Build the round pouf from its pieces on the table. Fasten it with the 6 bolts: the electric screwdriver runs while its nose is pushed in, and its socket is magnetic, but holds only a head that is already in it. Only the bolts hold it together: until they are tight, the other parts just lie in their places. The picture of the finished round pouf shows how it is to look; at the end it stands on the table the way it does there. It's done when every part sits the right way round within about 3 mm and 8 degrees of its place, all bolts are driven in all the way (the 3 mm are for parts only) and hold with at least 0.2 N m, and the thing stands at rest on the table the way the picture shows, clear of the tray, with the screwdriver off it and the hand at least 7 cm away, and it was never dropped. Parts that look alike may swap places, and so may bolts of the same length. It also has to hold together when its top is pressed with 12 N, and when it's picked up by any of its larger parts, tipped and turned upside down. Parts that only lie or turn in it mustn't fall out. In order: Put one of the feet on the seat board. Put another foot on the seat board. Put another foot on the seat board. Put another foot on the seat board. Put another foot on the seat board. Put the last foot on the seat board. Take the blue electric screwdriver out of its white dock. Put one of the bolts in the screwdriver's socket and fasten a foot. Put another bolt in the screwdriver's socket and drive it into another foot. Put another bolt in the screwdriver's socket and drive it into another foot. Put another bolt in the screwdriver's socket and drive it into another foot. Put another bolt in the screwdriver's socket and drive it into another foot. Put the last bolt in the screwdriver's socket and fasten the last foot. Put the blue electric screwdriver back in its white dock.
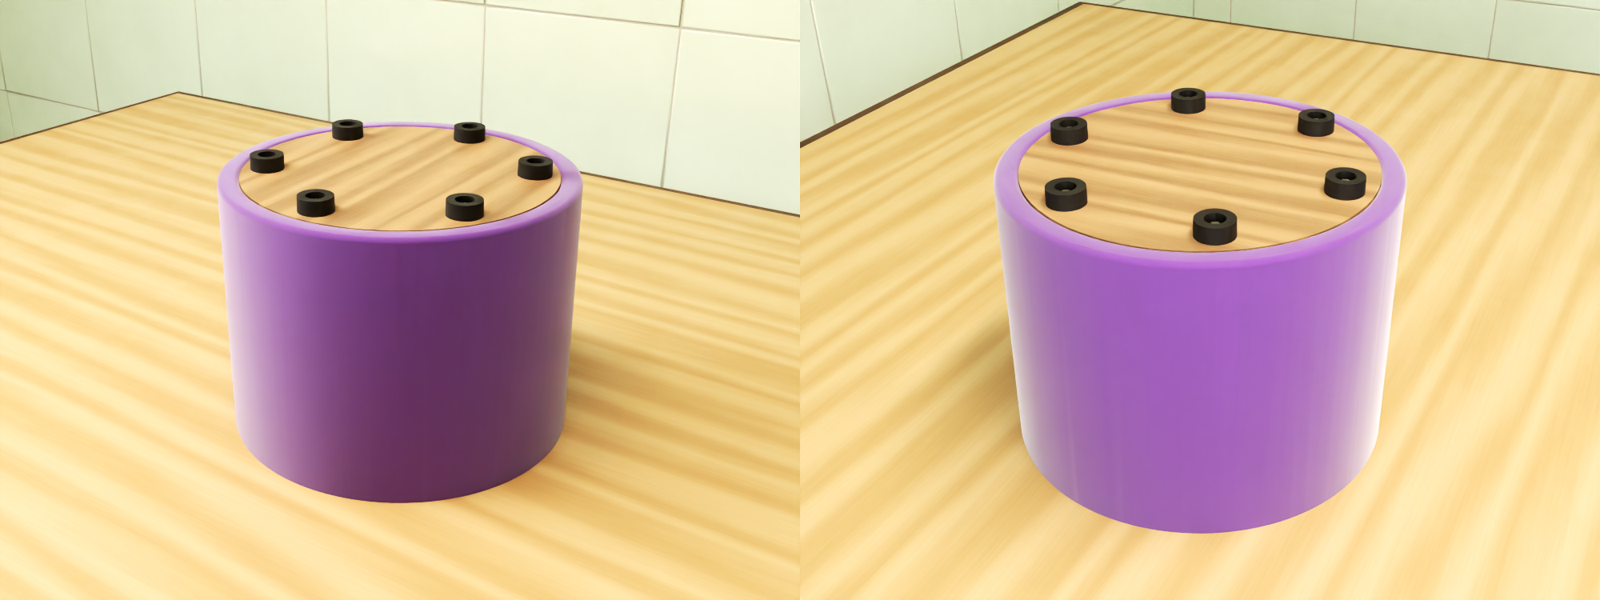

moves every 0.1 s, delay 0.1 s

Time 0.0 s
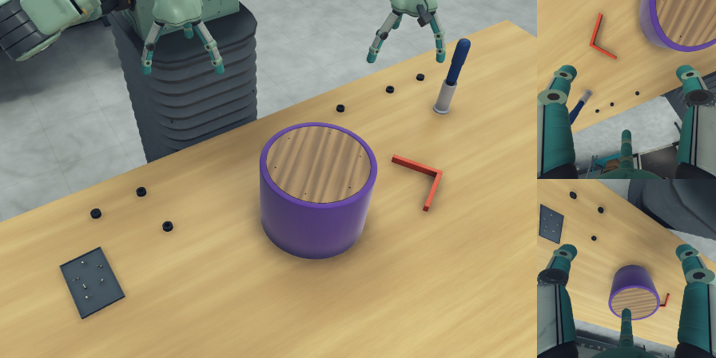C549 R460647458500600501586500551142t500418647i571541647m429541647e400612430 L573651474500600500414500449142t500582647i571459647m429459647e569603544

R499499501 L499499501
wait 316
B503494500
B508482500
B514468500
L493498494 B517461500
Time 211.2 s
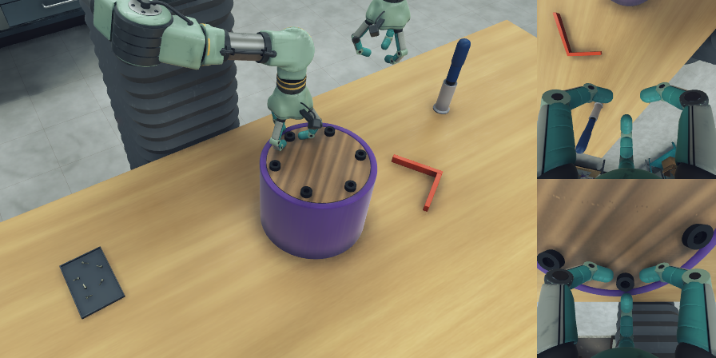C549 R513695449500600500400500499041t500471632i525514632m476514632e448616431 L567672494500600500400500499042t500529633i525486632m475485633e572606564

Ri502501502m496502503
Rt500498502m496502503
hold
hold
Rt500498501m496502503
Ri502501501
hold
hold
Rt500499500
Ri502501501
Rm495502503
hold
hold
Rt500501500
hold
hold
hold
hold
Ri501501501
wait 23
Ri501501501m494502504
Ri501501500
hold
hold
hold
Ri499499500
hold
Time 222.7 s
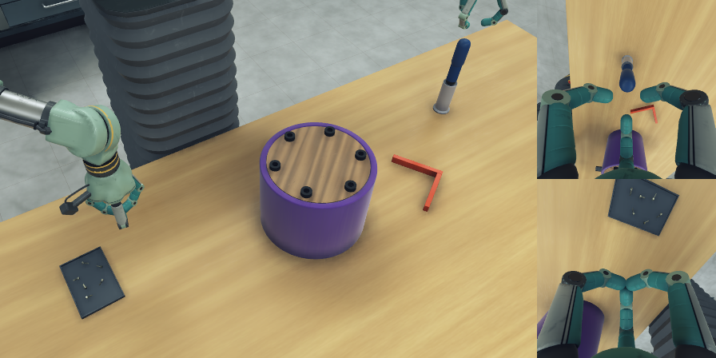C549 R426701397500600500465500594000t500491628i507503626m493504627e363617412 L630672528500600500597500475042t500529633i525486632m475485633e571610567

R451512472500520500500t500496504i505503506m495503505 L498499501500500500500
R455510474499519500500t500496503i505503505m495503504
R460509478499516500500
R470507485500512500500
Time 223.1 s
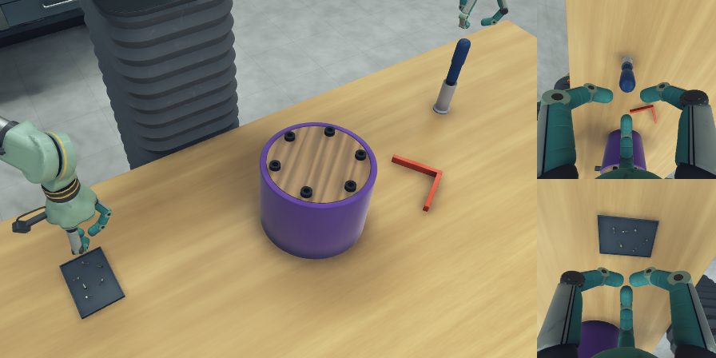C549 R410706387499600500489500599011t500486632i512507632m488507632e353619416 L630672528500600500597500475042t500529633i525486632m475485633e571610567

R479505490500508500500
hold
hold
hold
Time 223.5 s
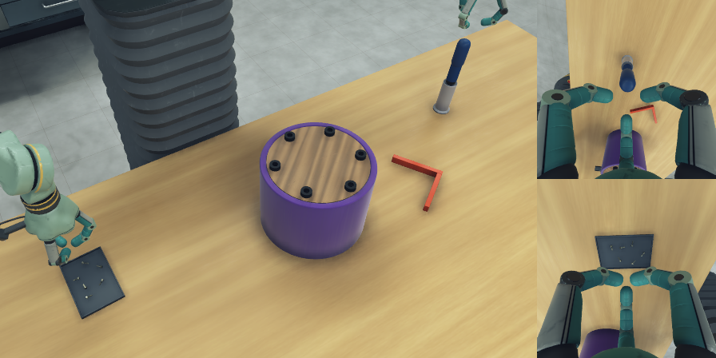C549 R403708384499600501498499600012t500486633i513507633m487507632e349620418 L630672528500600500597500475042t500529633i525486632m475485633e571610567

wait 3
Lt500501500i501499501m499499501
Lt500508506i508495507m491495508
Lt500527514i525486515m475486515
Lt500541514i538478514m462478513
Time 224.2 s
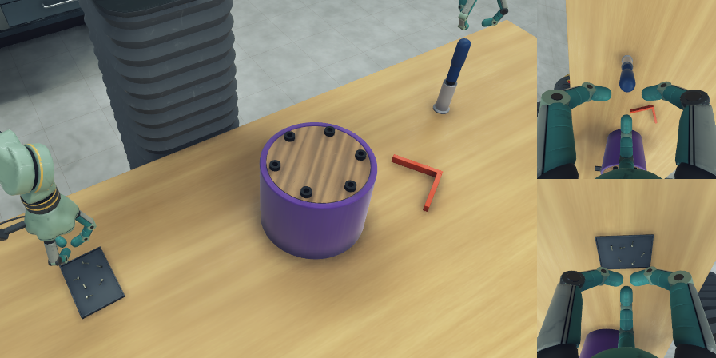C549 R403708383499600500498500600012t500486633i513507633m487507632e349620418 L630672528500600500597500475054t500535637i530483637m469482638e571610567

Lt500538506i535480506m466480505
Lt500523500
Lt500512498i509494498m491495498
Lt500503499i504498499m496498499
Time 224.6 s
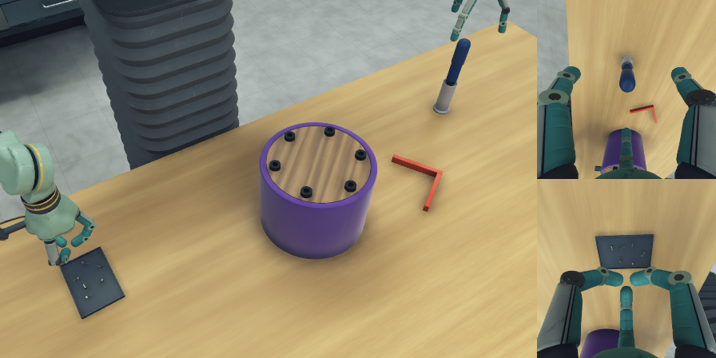C549 R403708383499600500498500600012t500486633i513507633m487507632e349620418 L630672528500600500597500475141t500578648i568461647m432460647e571610567

Lt500501500
Lt500502500
Lt500503499
Lt500501499
hold
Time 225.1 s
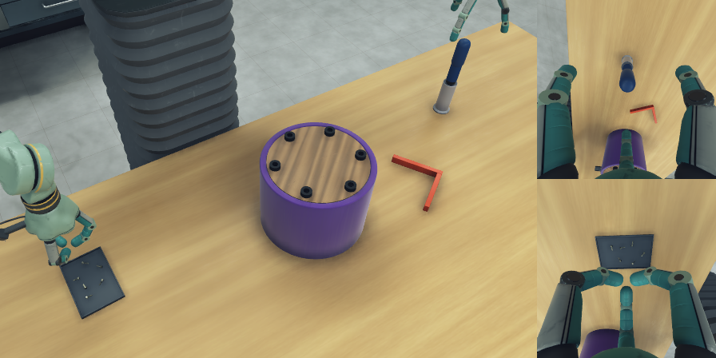C549 R403708383499600500498500600012t500486633i513507633m487507632e349620418 L630672528500600500597500475142t500581647i571459647m429459647e571610567

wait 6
L499500500t500498501i498501501m502501501
L498503499t500491503i489506504m511506504
L497509499t500481504i475514506m524514506
L497515498t500471504i463521504m537522504
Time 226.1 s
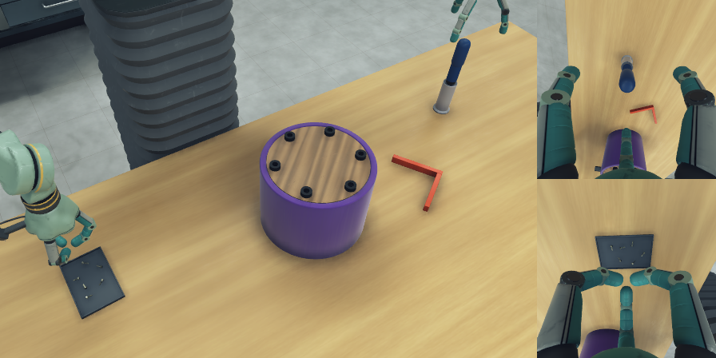C549 R403708383499600500498500600012t500486633i513507633m487507632e349620418 L630673528500600500597500475134t500576648i565463649m435462649e571610567

L498524498500499500500t500474501i466520500m534520500
L498531497t500486499i481511497m519511497
L497538497t500525495i531482494m469482494
L497543497
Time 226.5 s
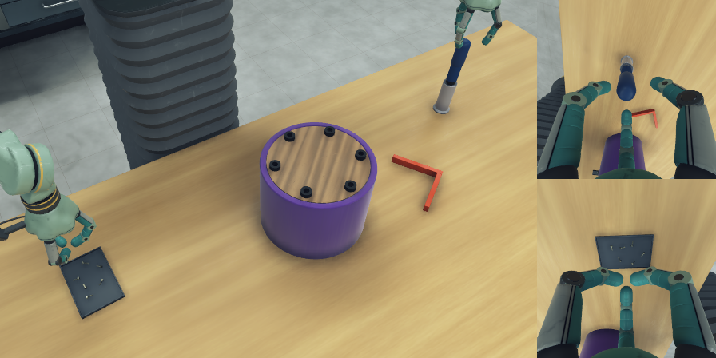C549 R403708383499600500498500600012t500486633i513507633m487507632e349620418 L630682527500600501597501476064t500549650i531482651m469482651e571614566

L498544499
L498542500t500508499
L499536502t500503500
L498528501m499499500
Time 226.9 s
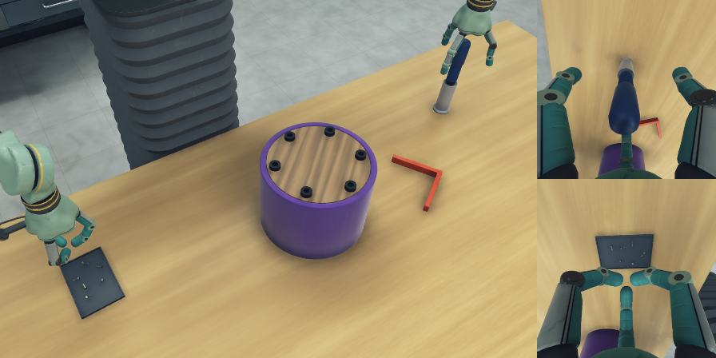C549 R403708383499600500498500600012t500486633i513507633m487507632e349620418 L630698526499600501597501476138t500578647i566462647m434462647e571621562

L498520501
L498514501t500499500
L499508501
L499504501
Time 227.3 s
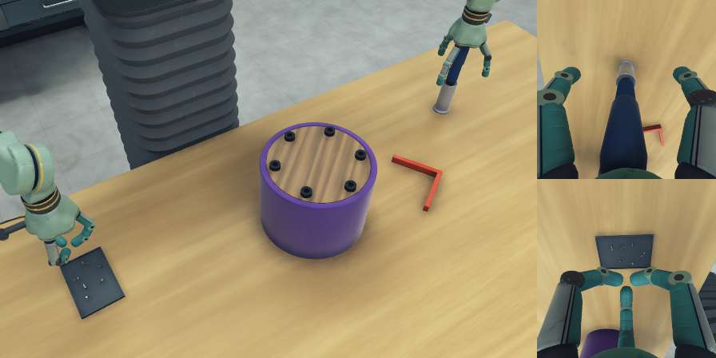C549 R403708383499600500498500600012t500486633i513507633m487507632e349620418 L630705527500600501597500476139t500578647i567462647m433461647e570626559

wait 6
Lt500501500i501499500m499500500
L498500501t500505500i504497500m496498500
L498501501t500503500i502499500m498499500
Lt500489500i490506500m509505500
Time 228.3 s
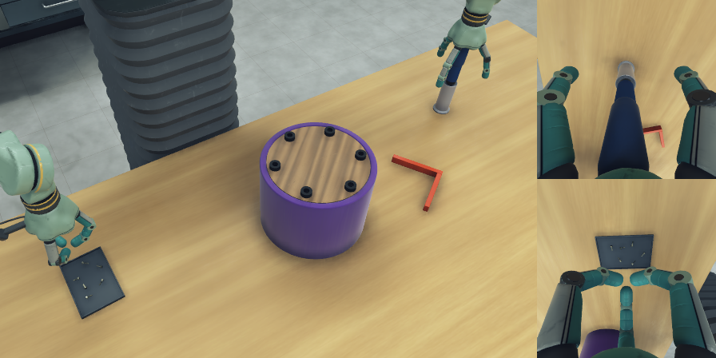C549 R403708383499600500498500600012t500486633i513507633m487507632e349620418 L630706527500600500597500476142t500581647i570459646m430460647e570627558

hold
Lt500489499i490506499m509505499
Lt500493500i490506500m509505500
Lt500495500i489506500m510506500
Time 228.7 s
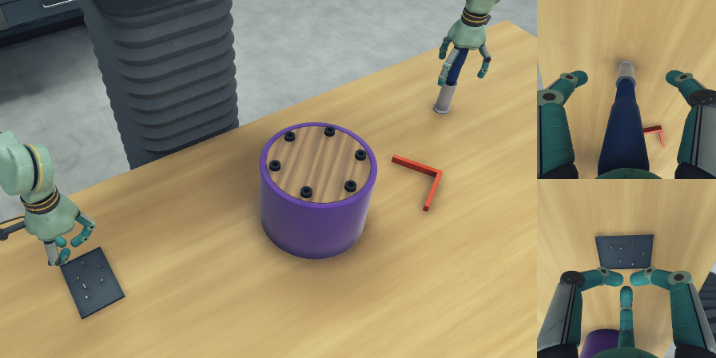C549 R403708383499600500498500600012t500486633i513507633m487507632e349620418 L630706527500600500597500476118t500567647i557467646m442466647e570627558

Lt500495500i489506500m510506500
Lt500494500i490506500m510506500
Lt500493500i490506500m510506500
Lt500492500i489506500m510506500
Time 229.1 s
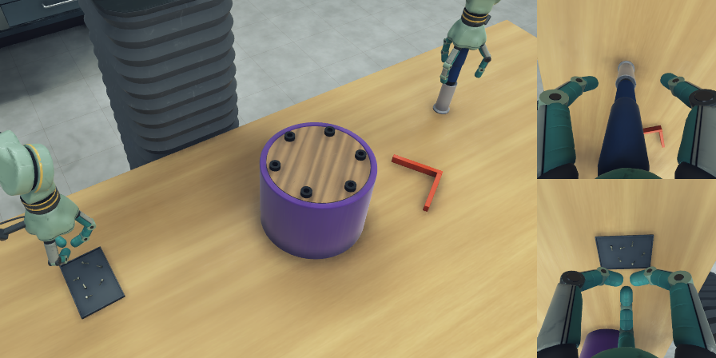C549 R403708383499600500498500600012t500486633i513507633m487507632e349620418 L630706527500600500597500476097t500561647i546474646m452473647e570627558

Lt500491500i490506500m510506500
Lt500491500i490506500m511506500
Lt500491500i496503500m509505500
Lt500489500i496502500m505503500
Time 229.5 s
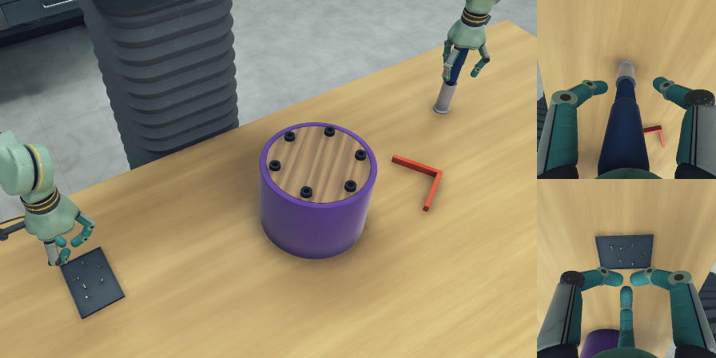C549 R403708383499600500498500600012t500486633i513507633m487507632e349620418 L630706527500600500597500476067t500549647i532481647m466481647e570627558

Lt500488500m503502500
Lt500497499i495503499m505503499
Lt500490497i484509495m515509495
Lt500482494i476514489m524514489
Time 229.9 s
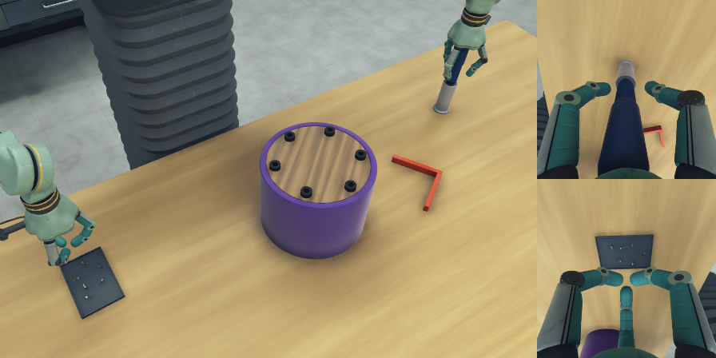C549 R403708383499600500498500600012t500486633i513507633m487507632e349620418 L630706527500600500597500476053t500538646i528484646m472484646e570627558

Lt500481494i479512490m520512490
Lt500504503i511494504m487492505
Lt500512505i514492504m483489506
Lt500512505i515491504m481488506
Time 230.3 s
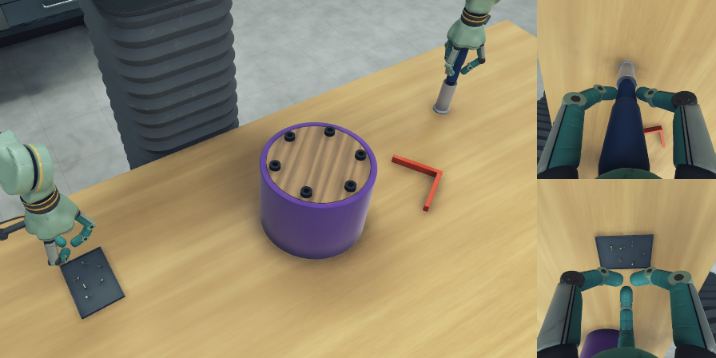C549 R403708384499600500498500600012t500486633i513507633m487507632e349620418 L630706527500600501597500476035t500528645i522487645m480489644e570627558

Lt500504501i505497501m493496501
Li499500500m500500499
Lt500499499i497502499
Lt500497500m502501500
Lt500489500i491505500m509505500
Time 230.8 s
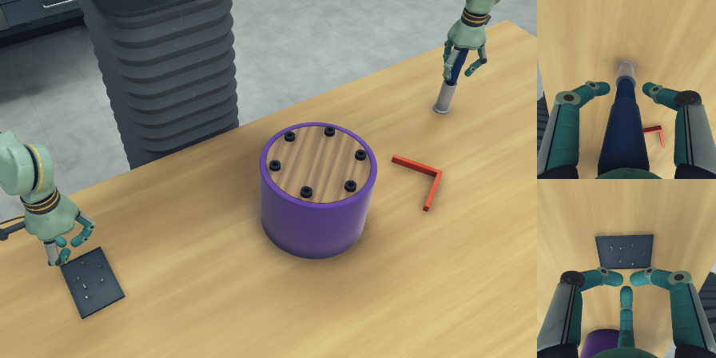C549 R403708383499600500498500600012t500486633i513507633m487507632e349620418 L630706527500600500597500476054t500534647i530482647m469482646e570627558

Lt500488500i490506500m510506500
Lt500487500i489506500m511506500
Lt500488500i489507500m511506500
Lt500498499i496502499m509505499
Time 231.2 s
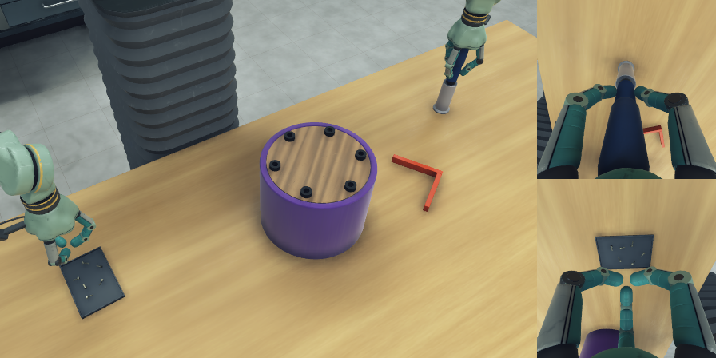C549 R403708383499600500498500600012t500486633i513507633m487507632e349620418 L630706527500600500597500476031t500522647i521488647m479488647e570627558

Lt500490494i486509492m511506493
Lt500480488i475516483m519511486
Lt500474485i469519477m525514480
L498500500t500476486i470519478m524514482
hold
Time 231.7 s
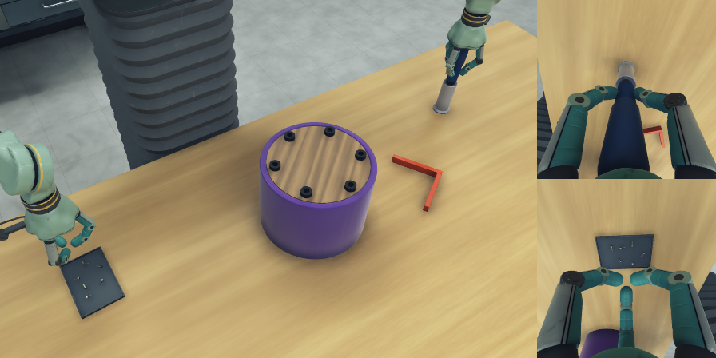C549 R403708383499600500498500600012t500486633i513507633m487507632e349620418 L630707527500600501597500476023t500519646i518488646m485492645e570627558

Lm523513483
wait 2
Li471520478
hold
L498498500
L498496500m523513484
L497492500
L497486500
L497479501
L497473501i471521478
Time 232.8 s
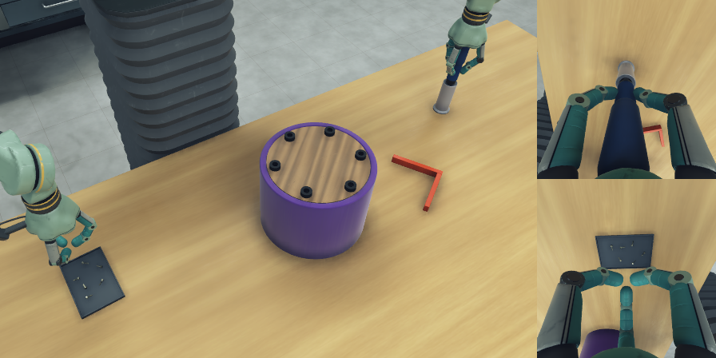C549 R403708383499600500498500600012t500486633i513507633m487507632e349620418 L630704527500600501597500476023t500519646i518488646m485492645e570626559

L498468502
L499462500
L498456500
L497452500m523512484
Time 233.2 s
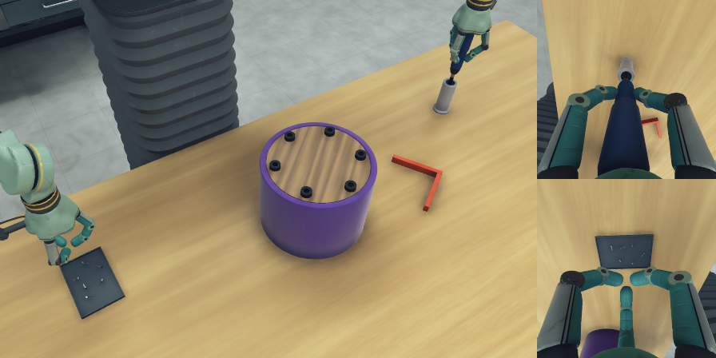C549 R403708384499600500498500600012t500486633i513507633m487507632e348620418 L630694527500600500597500476023t500519646i518489646m486492645e571621563

L497452501
L498456501
L499466501
L498476500i472522477
